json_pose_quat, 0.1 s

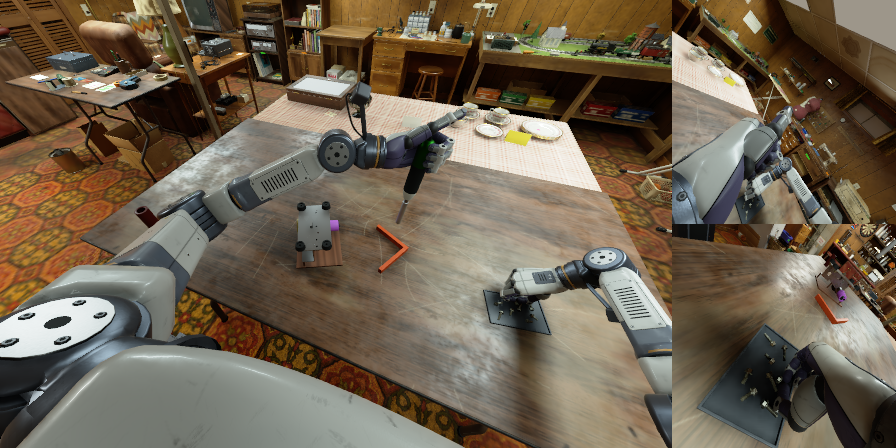R 561 -340 -3, 0 -1 -100, -19 98 -1, 0, tips 18 37 104, 19 54 105, 6 43 70, -10 40 62, -21 40 56. L 532 -42 412, -26 -96 -5, -97 26 1, 0, tips 65 -95 79, 22 -37 67, 5 -35 69, -11 -35 69, -29 -44 74. Base. Head 22 49. Camera 122 29 649, 60 24 -76, 37 -93 0
{"right": {"position": [0.561, -0.340, -0.003], "rotation": [0.001, 0.094, -0.996, 0.003], "gripper": 0.000, "thumb": [0.018, 0.037, 0.104], "index": [0.019, 0.054, 0.105], "middle": [0.006, 0.043, 0.070], "ring": [-0.010, 0.040, 0.062], "little": [-0.021, 0.040, 0.056]}, "left": {"position": [0.532, -0.042, 0.412], "rotation": [0.549, 0.444, -0.573, 0.416], "gripper": 0.000, "thumb": [0.065, -0.095, 0.079], "index": [0.022, -0.037, 0.067], "middle": [0.005, -0.035, 0.069], "ring": [-0.011, -0.035, 0.069], "little": [-0.029, -0.044, 0.074]}, "base": [0.000, 0.000, 0.000], "head": [0.384, 0.862]}

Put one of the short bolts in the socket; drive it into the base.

{"right": {"position": [0.561, -0.341, -0.004], "thumb": [0.018, 0.040, 0.104], "index": [0.019, 0.051, 0.105], "middle": [0.006, 0.043, 0.067], "ring": [-0.010, 0.040, 0.059], "little": [-0.021, 0.039, 0.054]}, "left": {"position": [0.532, -0.043, 0.413], "rotation": [0.547, 0.445, -0.576, 0.415], "thumb": [0.064, -0.096, 0.080], "index": [0.022, -0.040, 0.062], "middle": [0.005, -0.039, 0.063], "ring": [-0.011, -0.037, 0.064], "little": [-0.029, -0.044, 0.073]}, "head": [0.382, 0.862]}
